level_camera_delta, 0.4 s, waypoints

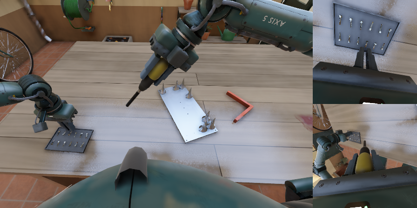R -15 234 304, -60 80 -8, 79 61 10, 35. L -343 467 289, -1 100 0, -100 -1 8, 8. Base. Camera 494, 0 75 66, 100 0 0

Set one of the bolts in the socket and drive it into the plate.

R500499500500500500466 L499510492500500499501 B500500500
